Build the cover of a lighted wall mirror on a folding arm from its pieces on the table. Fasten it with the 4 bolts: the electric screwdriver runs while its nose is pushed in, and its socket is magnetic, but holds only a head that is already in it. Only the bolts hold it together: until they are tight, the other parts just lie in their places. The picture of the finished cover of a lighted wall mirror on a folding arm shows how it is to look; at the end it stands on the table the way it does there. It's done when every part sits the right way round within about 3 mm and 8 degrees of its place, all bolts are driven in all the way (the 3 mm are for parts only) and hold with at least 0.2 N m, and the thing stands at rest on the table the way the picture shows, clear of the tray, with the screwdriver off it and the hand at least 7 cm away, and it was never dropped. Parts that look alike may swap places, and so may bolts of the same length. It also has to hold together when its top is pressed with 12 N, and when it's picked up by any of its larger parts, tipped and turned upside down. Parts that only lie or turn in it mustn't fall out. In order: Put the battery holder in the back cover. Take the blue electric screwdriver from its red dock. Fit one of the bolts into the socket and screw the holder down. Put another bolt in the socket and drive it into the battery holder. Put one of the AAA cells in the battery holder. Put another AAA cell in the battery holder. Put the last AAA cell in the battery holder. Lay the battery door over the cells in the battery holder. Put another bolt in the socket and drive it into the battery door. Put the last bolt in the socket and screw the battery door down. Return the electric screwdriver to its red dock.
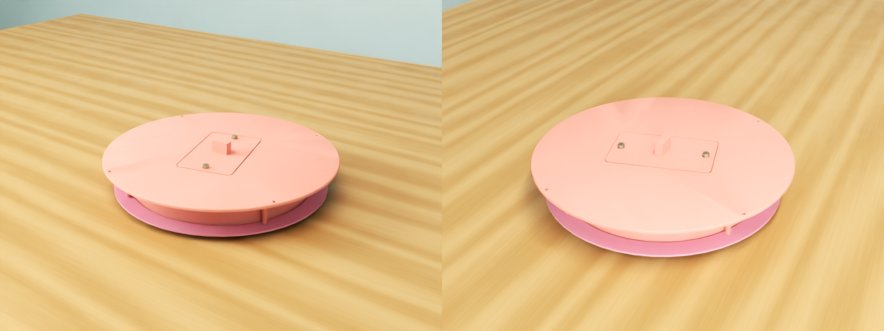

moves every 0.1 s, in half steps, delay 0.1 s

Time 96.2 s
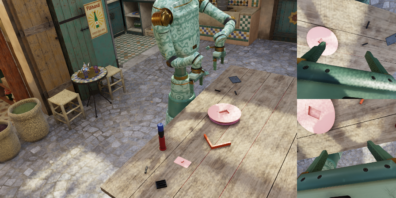C532 R556725619500600499437500423110e522696677 L607718680499600500564501577110e642657743

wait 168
R500500498500496500500
R500500492498484502500
R498498482495470505500
R498498472493456508500
R498496464494444511500e481496457
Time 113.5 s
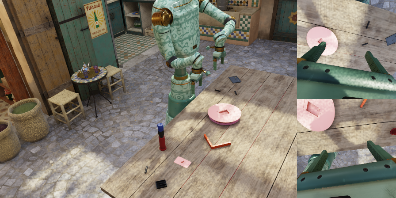C532 R556725616498600497450496413110e521696675 L607718680499600500564501577110e642657743

R497492456493436514500
R496488452491432516500
R495488448492432518500e481488449
R495486446490432522500
R494482440491432524500
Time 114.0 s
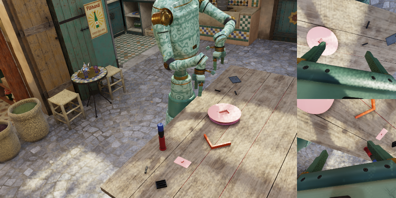C532 R555723603487598486511487401110e517694662 L607718680499600500564501577110e642657743

R493478436491434526500e485480450
R492474434489434527500
R494470432490436529500
R497468429489438533500
R499464429487438535500e491476457
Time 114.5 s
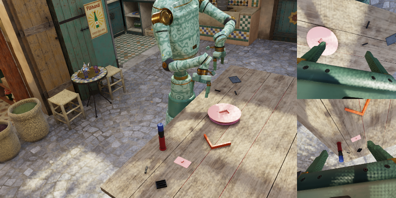C532 R554716585477591466570491429110e513689649 L607718680499600500564501577110e642657743

R504456430485438536500
R507446427485440538500
R509440425484444540500
R513438424480446543500
R518436423479446545500e496468464
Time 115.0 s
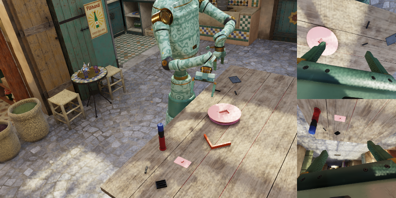C532 R556703565472575440596518477110e512681638 L607718680499600500564501577110e642657743

R523430424479448545500
R526422427477450546500
R533418434473450547500
R538414439471452547500
R543410444469454547500
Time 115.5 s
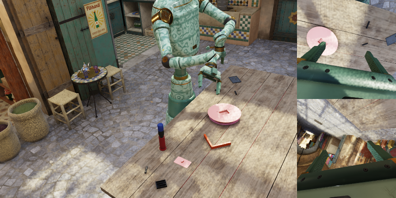C532 R563683545479547414580558512110e513673629 L607718680499600500564501577110e642657743

R547408449467456548500e494468473
R551406459465458546500
R557406470465458546500
R565406480462458545500
R568402486460460545500
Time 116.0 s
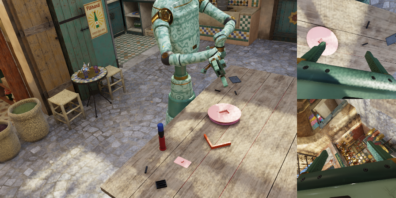C532 R577659533502513401539591513110e512665622 L607718680499600500564501577110e642657743

R574402491458460544500
R580404500458458544500
R583412515458458542500
R582420530455458540500
R583430544455456540500
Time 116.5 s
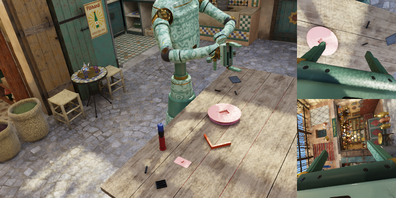C532 R597634533539484409499598482110e513656617 L607718680499600500564501577110e642657743

R581440554455456540500
R577450566455456540500
R573462575455454540500
R571476583457452540500
R565488586459452539500
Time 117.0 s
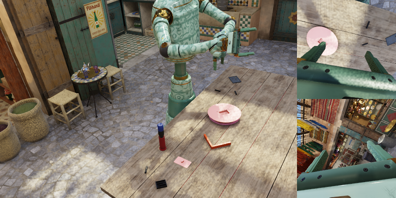C532 R618621549578474443480576439110e511647613 L607718680499600500564501577110e642657743

R556500590460452541500
R544514591460452541500
R530526592462452543500
R517534590464452544500
R504542587467452546500
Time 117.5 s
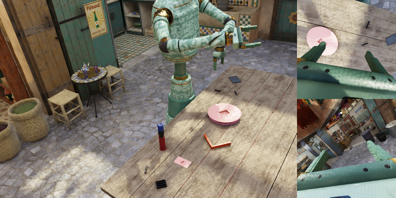C532 R629624572599496488490540409110e511638610 L607718680499600500564501577110e642657743

R489552582467452548500e501462494
R475558575468454550500
R458562564468456552500
R444566553469458556500
R430566537469460558500
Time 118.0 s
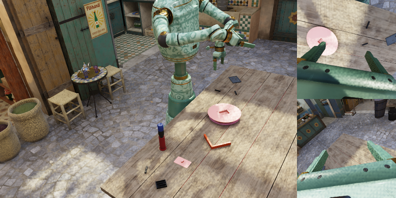C532 R622640590588542522519512402110e510629609 L607718680499600500564501577110e642657743

R421562521467464558500
R409556507468466560500
R400544492468470562500
R395528477466472562500
R397512467466476560500e506454501
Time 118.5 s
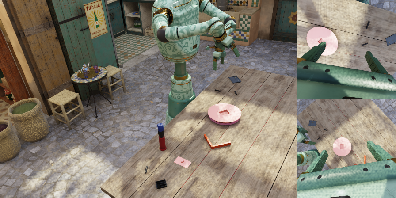C532 R599654592545586523545500411110e509620608 L607718680499600500564501577110e642657743

R404502463466480554500 Le502502500
R417496466471486547500e500468502
R435494471477490537500 Le504506499
R459484478483494524500e500476502
R480496492 Le504506499
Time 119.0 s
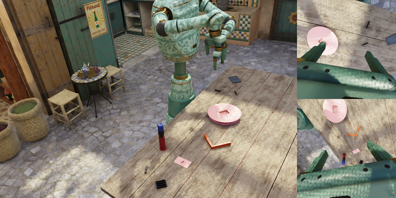C532 R577654582504600503558500419110e509612608 L607718680499600500564501577110e642656744

R496492499e502490502
R498502502
L500496500
hold
hold
hold
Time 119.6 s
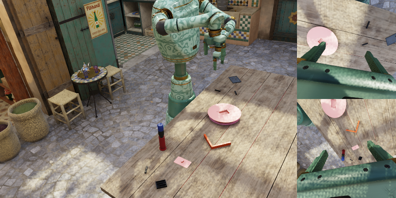C532 R575653582501600500558500419110e509610609 L607718680499600500563501577110e642657743

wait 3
R498506498 L498494502
R496518493500504500460 L498488502
R490536482500510500460 L502478502
R483554469500514500460 L505464505
R479570459500518500463 L508446511
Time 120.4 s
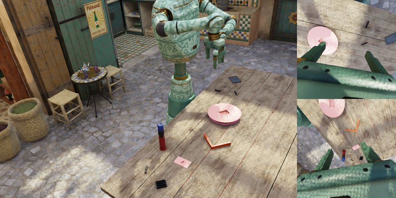C532 R574659579501600500554500416069e508612608 L608714681499600500564501577110e643656743

R479580457500520500500 L515428515
R478584454498522500500 L522418518
R479584449498524500500 L529418520
R477584450498522500500 L536424527
R474582454498522498500 L544428534e531452539
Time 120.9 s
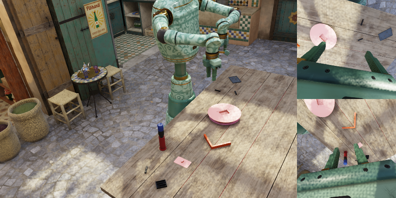C532 R568681566500600501537501407041e509622608 L613695685499600499564501577110e651642746

R475576460498520498500 L556438541
R477566466498518500500 L567454545
R482550473498514500500 L573466548
R490534482500510498500 L574474550
R496518489500506498500 L574476552e515490572
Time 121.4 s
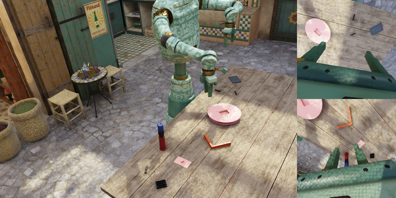C532 R562699556500600500521500402041e514631609 L630681697499600499564501577110e659632761

R499504496498502500500 L575476556
L573476556
L573476554
L571476555
R498500500 L571476557
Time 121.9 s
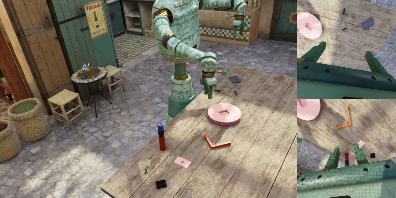C532 R562700556500600500519500402041e515632609 L650675711499600500564501577110e662628781

L576474558e494494559
L578474559
L577476557
L572476552
L572474550
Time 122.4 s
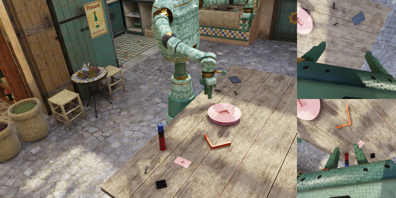C532 R562700556500600500519500402041e516632609 L671668727498600500564501577110e660626796

L572474552
L568476553
L563480546
L547484537
L528490525
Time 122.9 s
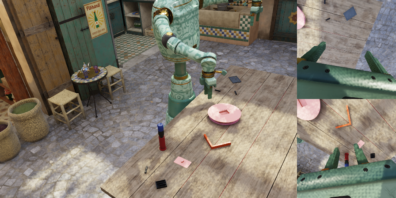C532 R562700556500600500519500402041e515632609 L689662740498600500564501577110e658623803

L513494514
L505498505
L500498502
hold
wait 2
B499496500
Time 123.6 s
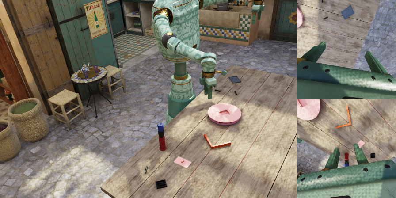C532 R562700556500600500519500402041e515632609 L692661743499600500564501577110e658622805

B498487500
B497477500
B496468499
B496461499
B495458499
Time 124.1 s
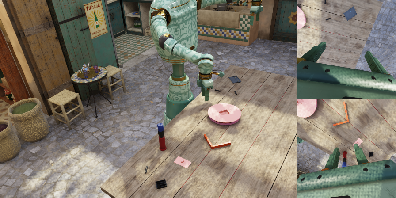C532 R555700550500600500519500402041e509631603 L686661737499600500564501577110e651622798

L500500500 B495458499
B495460499
B496466500
B497474500
B498483500
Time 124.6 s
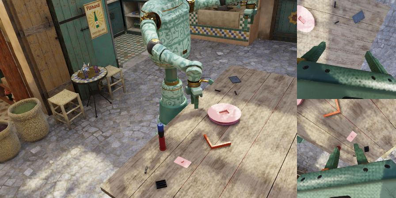C532 R539701534500600500519500402041e493632588 L669661721499600500564500577110e636622783

B499492500
B499492500
B498483499
B497473499
B496466499
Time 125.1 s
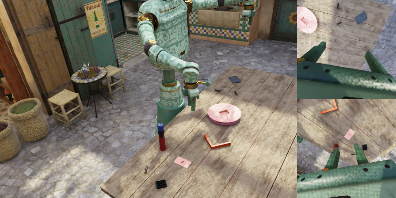C532 R534700530500600499519499402041e487632583 L665662717498600500564501577110e630622777

B495461500
B495458500
B495459500
B495463499
B496469499
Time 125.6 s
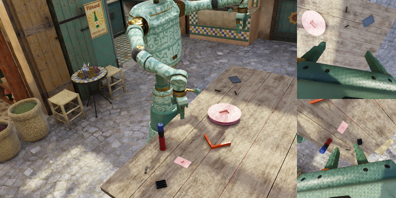C532 R518700514500600500519500402041e472632568 L649661701499600500564501577110e615622763

B497478500
B499489500
B499493500
B498488500
B498479500
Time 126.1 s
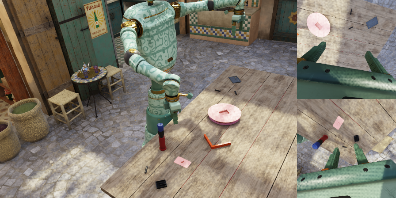C532 R510700507500600500519500402041e464632561 L641661693499600500564501577110e608622755

B497469500
B495462500
B495459500
B495459500
B495461500
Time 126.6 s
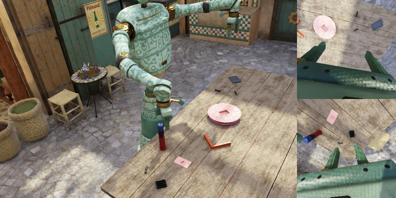C532 R497701495500600500519500402041e451632549 L628661681499600500564500577110e595622743

B496467500
B497475500
B498484500
hold
hold
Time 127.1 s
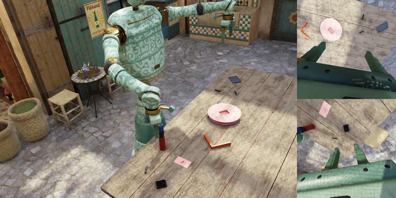C532 R485701484501600500519500402041e440632539 L616661670499600500564500577110e584622733

hold
hold
hold
hold
hold
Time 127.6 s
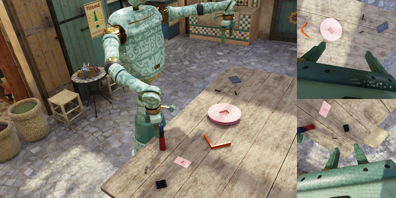C532 R486700484500600500519500402041e440632538 L617661670499600500564501577110e583622732

hold
hold
hold
hold
hold
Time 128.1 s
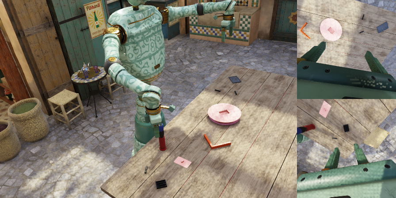C532 R486700484500600500519500402041e440632538 L617661670499600500564501577110e584622732

R500504502 L500504502
R500512502e498522500 L500512502
R500520500e498536500 L500522500
R498528498e498542500 L498528500
R498536500e498544500 L498534500
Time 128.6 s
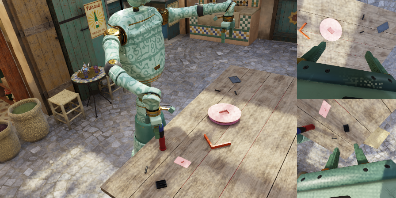C532 R486703484500600500519500402041e439636539 L617664671499600500564501577110e584625733

R500544502e498552498 L500542500
R500548500e495558497 L500548500
R500554500e495564495 L500554500
R498560500e493570495 L500560500e503552504
R500564500e492576491 L500564500e505558503
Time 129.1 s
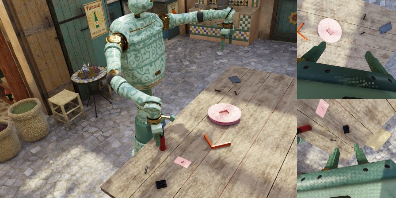C532 R486716484500600500519500402041e439650539 L617676670499600500564501577110e584637733

R500568500e492580489 L498568500e507566503
R502574500e488584484 L500572502e507572503
R502576500e483588479 L500576502e511574504
R500576498e480592474 L500576500e513576503
R500576498e475596468 L498576500e515578505
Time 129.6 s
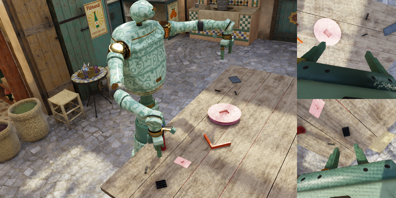C532 R486735485501600499519499402041e439670540 L617696670499600500564501577110e584655733

R502576498503500504500e471600461 L498576500e520578506
R504576497e468604456 L500574500e524578507
R504574497e461606449 L500572500e526576509
R502570498e455608442 L500570500e531574512
R503566495e452608437 L498566500e533572513
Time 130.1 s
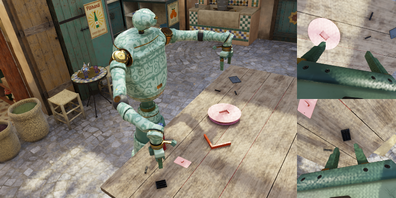C532 R485756485502600498519498402041e439690541 L617717670499600500564501577110e584675733

R503562495e451608433 L498560500e538570515
R505554495e448606429 L500554500e540566514
R503548495e446602426 L500548502e542562516
R503544495e444596426 L498542502e543554518
R503536495e446590426 L498536500e543548518
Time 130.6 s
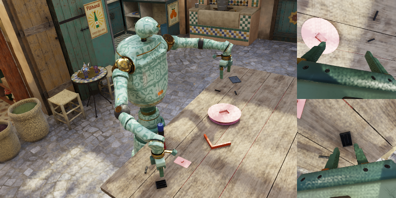C532 R485772485502600498519497402041e438705541 L617733670499600500564501577110e584690733

R503526495e448582427 L498526500e542540516
R503518495505500503500e449570431 L500518502e540532516
R504512497e454558436 L498512502e536522515
Re459546443 L498504502e532512514
Re465534450 L498498500e527506511
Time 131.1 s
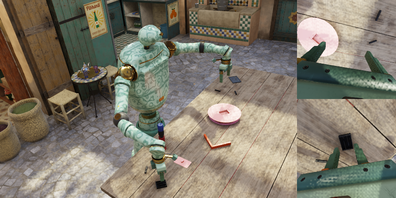C532 R485779485501600498519498402041e435715538 L617740670499600500564500577110e587698735

Re472526457 Le522504508
Re478518466 Le515502505
Re484512475
Re490508484 Le507500503
R500498500
